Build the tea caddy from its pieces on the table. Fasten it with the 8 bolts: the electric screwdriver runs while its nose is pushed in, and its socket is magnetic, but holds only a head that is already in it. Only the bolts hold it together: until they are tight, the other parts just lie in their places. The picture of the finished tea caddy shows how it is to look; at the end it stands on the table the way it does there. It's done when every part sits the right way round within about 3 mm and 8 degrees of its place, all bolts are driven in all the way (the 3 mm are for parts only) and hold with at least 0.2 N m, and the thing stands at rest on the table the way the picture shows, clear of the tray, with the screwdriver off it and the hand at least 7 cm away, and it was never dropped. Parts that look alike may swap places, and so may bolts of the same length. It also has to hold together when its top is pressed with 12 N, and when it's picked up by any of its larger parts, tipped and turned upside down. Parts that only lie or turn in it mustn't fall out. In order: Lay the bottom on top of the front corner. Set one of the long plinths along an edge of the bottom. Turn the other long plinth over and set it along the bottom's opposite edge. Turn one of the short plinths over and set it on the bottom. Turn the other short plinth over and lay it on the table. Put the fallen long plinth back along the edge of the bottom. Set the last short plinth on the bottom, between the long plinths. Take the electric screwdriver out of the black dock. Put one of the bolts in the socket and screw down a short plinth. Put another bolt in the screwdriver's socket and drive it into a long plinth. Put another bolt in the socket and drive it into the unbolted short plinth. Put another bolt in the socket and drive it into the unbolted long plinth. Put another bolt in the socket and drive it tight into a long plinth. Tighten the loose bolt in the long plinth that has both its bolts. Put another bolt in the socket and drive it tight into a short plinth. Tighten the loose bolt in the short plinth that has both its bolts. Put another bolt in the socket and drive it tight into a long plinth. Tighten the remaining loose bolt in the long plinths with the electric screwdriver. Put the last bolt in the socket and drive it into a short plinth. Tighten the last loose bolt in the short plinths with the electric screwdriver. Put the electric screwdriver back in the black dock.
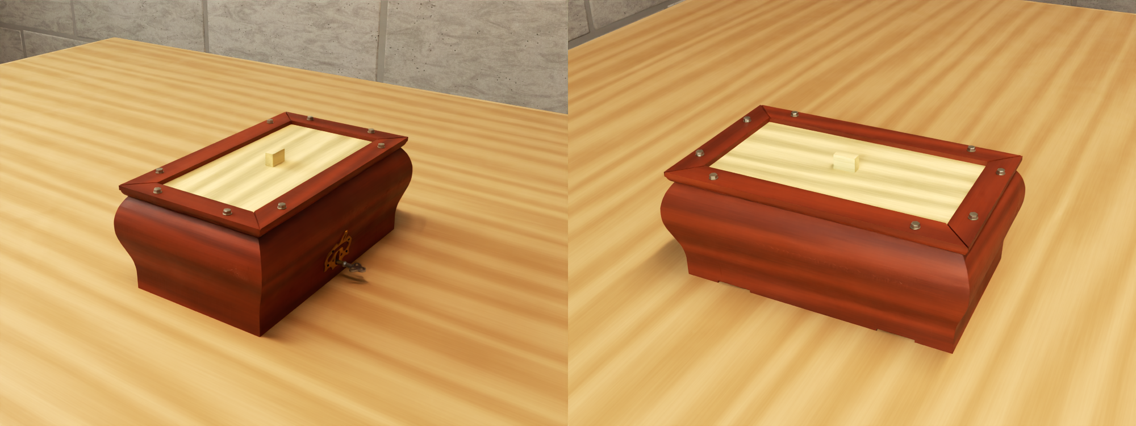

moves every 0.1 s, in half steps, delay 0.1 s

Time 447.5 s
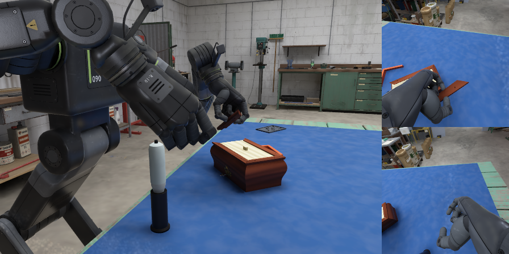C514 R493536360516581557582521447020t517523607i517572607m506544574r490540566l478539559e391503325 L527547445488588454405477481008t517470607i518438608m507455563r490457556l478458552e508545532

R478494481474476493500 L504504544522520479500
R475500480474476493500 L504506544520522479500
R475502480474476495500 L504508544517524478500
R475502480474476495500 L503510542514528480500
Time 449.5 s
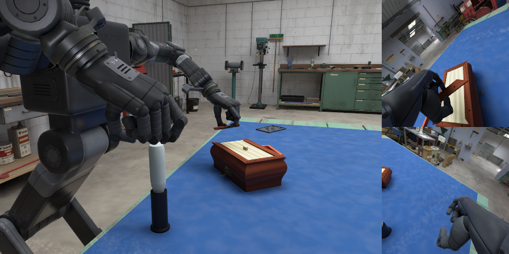C514 R481537347509597522598496481020t517523607i517572607m506544574r490540566l478539559e380495327 L530564493522596485438526574008t518469606i518438608m507455563r490457556l478458552e477496585

L503516531499522498500
L506514528499520498500
L513510534500514496500
L514506531500510496500
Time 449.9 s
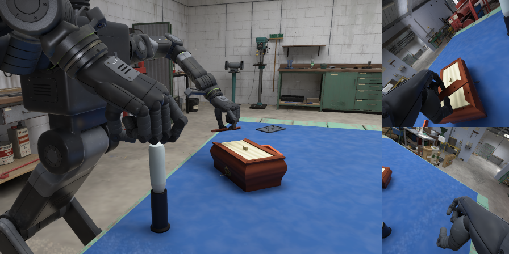C514 R481537347509597522598496481020t517523607i517572607m506544574r490540566l478539559e380495327 L531567500521596481451528583008t518469606i518438608m507455563r490457556l478458552e477488584

L504506516499514498500e550424462
L498510505498516501500
L499510509500516500500
L502510516500514500500
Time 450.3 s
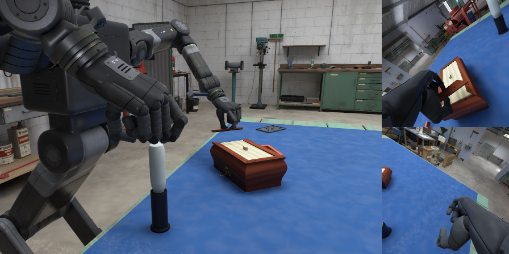C514 R482537347508597522598496481020t517523607i517572607m506544574r490540566l478539559e380495327 L532569503521595478459529587008t518469606i518438608m507455563r490457556l478458552e486476577

L502510521499514498500
L501510519499514498500
L501506513
hold
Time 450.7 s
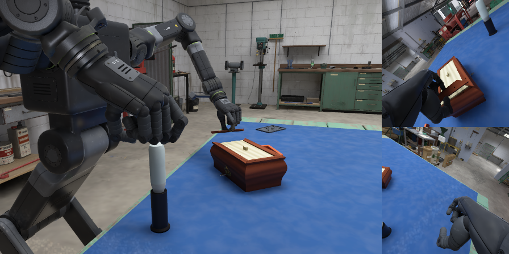C514 R482537347508597522598496481020t517523607i517572607m506544574r490540566l478539559e380495327 L532571507520595476469529590008t518469606i518438608m507455563r490457556l478458552e491472573

hold
hold
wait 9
Lt500498498
hold
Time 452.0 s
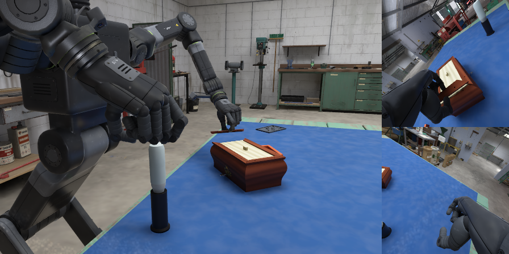C514 R482537347508597522598496481020t517523607i517572607m506544574r490540566l478539559e380495327 L532571507520595476469529590008t518469606i518438608m507455563r490457556l478458552e491472573

hold
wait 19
L500502500
L500508496502500499500
L502516493504498499500
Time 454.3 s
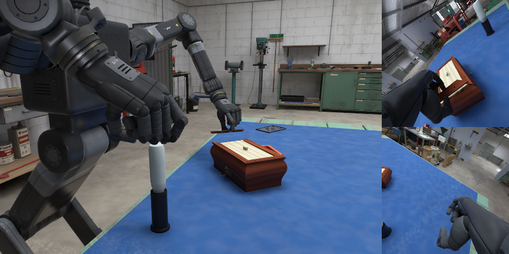C514 R482537347508597522598496481020t517523607i517572607m506544574r490540566l478539559e380495327 L532571507520595476469529590008t518469606i518438608m507455563r490457556l478458552e491473573

L501524491504498499500
L502524493
L501516497502500499500
L502508499
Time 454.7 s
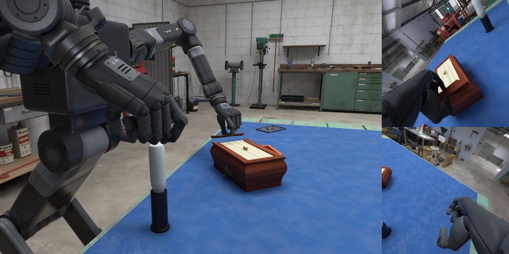C514 R482537347508597522598496481020t517523607i517572607m506544574r490540566l478539559e380495327 L532576506521595478468528591008t518469606i518438608m507455563r490457556l478458552e491478575

hold
hold
Lt499498499
hold
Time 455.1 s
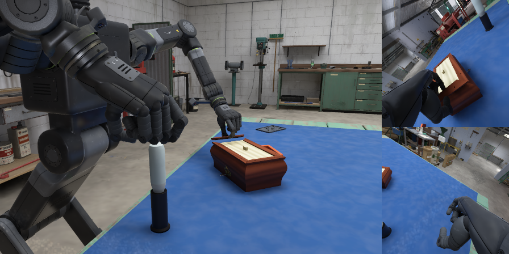C514 R482537347508597522598496481020t517523607i517572607m506544574r490540566l478539559e380495327 L532577506521595479468527591008t518469606i518438608m507455563r490457556l478458552e491479575

hold
hold
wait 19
L501500497t500498498
L500500496499500503500
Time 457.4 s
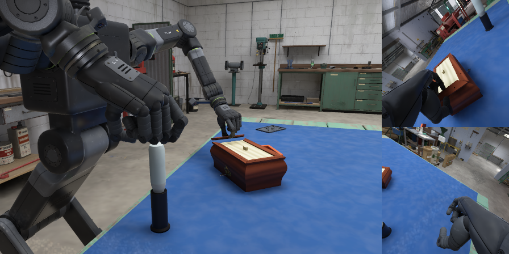C514 R482537347508597522598496481020t517523607i517572607m506544574r490540566l478539559e380495327 L532577506521595479468527591008t517469606i518438608m507455563r490457556l478458552e491479575

L500504496498500505500
L501506497
L501508497
L502508499498498501500
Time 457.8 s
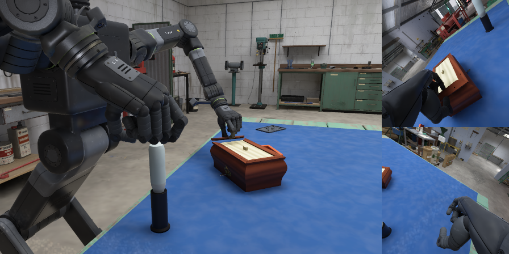C514 R482537347508597522598496481020t517523607i517572607m506544574r490540566l478539559e380495327 L532578505519596478468527591008t517469606i518438608m507455563r490457556l478458552e492480574

L502508499
L502508499
L500510500
L500510500
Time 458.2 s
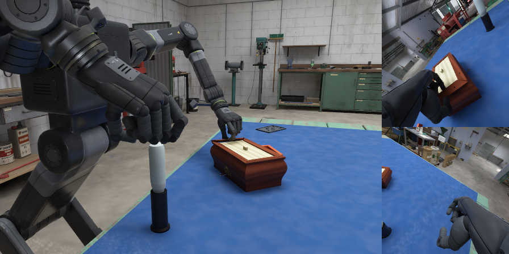C514 R482537347508597522598496481020t517523607i517572607m506544574r490540566l478539559e380495327 L533580505519595477467528590008t517469606i518438608m507455563r490457556l478458552e492482575

L500508500
L500498500
hold
hold
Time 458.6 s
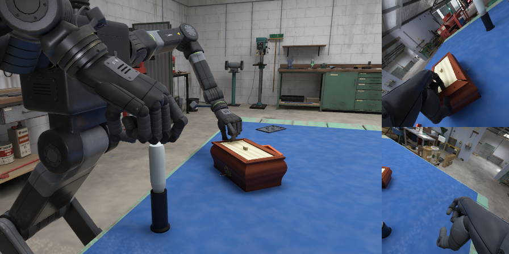C514 R482537347508597522598496481020t517523607i517572607m506544574r490540566l478539559e380495327 L533580505519595477467528590008t517469606i518438608m507455563r490457556l478458552e492482575

hold
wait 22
Lt500499499
hold
hold
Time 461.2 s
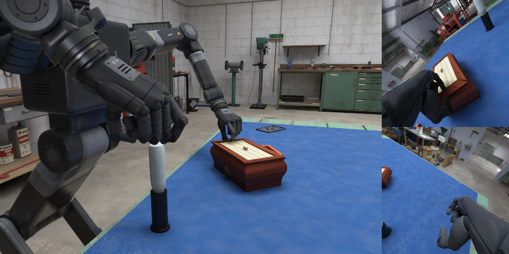C514 R482537347508597522598496481020t517523607i517572607m506544574r490540566l478539559e380495327 L533580505519595477467528590008t517469606i518438608m507455563r490457556l478458552e492482575

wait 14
L500498500
hold
L502496499500502500500
L504496499
hold
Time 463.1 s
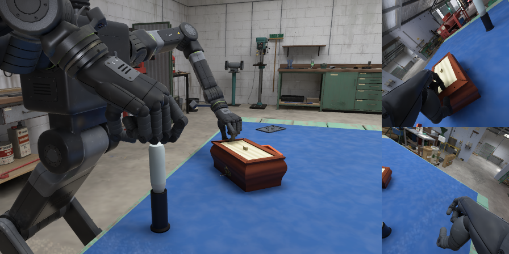C514 R482537347508597522598496481020t517523607i517572607m506544574r490540566l478539559e380495327 L533580505519595477468528590008t517469606i518438608m507455563r490457556l478458552e493481574

L503498497
L503498497
hold
hold
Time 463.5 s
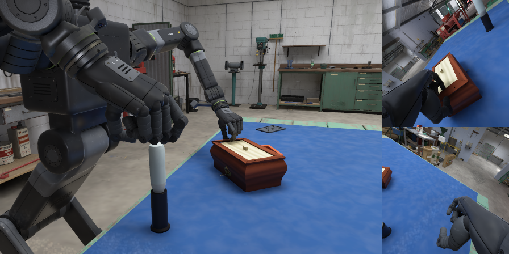C514 R482537347508597522598496481020t517523607i517572607m506544574r490540566l478539559e380495327 L533579504519595477468528590008t518469606i518438608m507455563r490457556l478458552e493481574

hold
hold
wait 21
L500500500500502500500
L502502499
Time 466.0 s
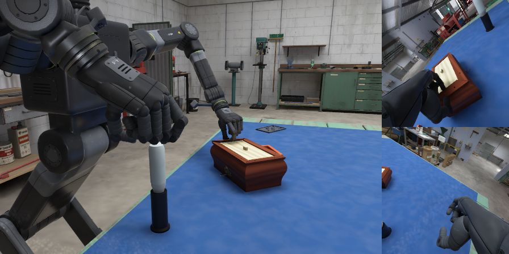C514 R482537347508597522598496481020t517523607i517572607m506544574r490540566l478539559e380495327 L533579504519595477468528590007t518469606i518440607m507455563r490457556l478458552e493481574

Lt500497499i500505499
L501500497t500497499
Lt500497499
Lt500496499i500504499
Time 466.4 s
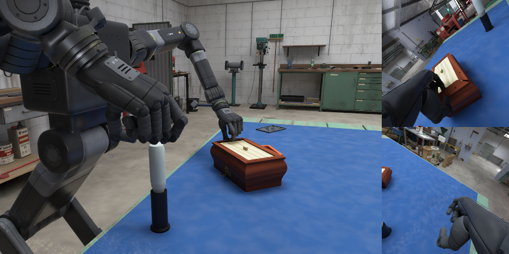C514 R482537347509597522598496481020t517523607i517572607m506544574r490540566l478539559e380495327 L533579504519595477468528591004t518468606i518442607m507455563r490457556l478458552e494481574

Li501504499
hold
Lt500497499i500503499
L500500500t500497499
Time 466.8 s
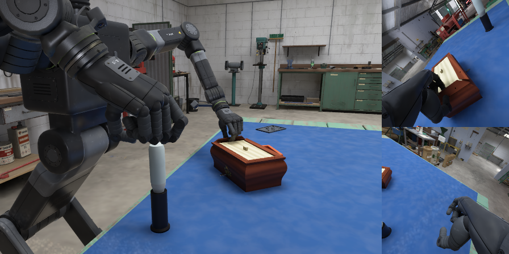C514 R482537347508597522598496481020t517523607i517572607m506544574r490540566l478539559e380495327 L533580504519595477468528591001t518466606i519445606m507455563r490457556l478458552e494481574

hold
Lt500496498i500503499
hold
hold
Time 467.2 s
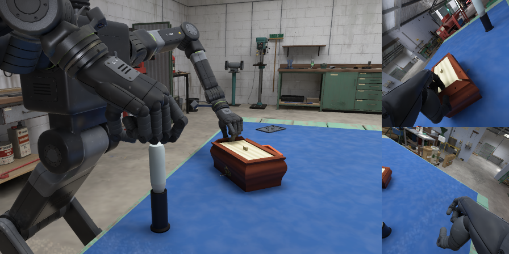C514 R482537347508597522598496481020t517523607i517572607m506544574r490540566l478539559e380495327 L533580504519595477468528591000t517465606i519445607m507455563r490457556l478458552e494482574

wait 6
Lt501496498
hold
hold
hold
hold
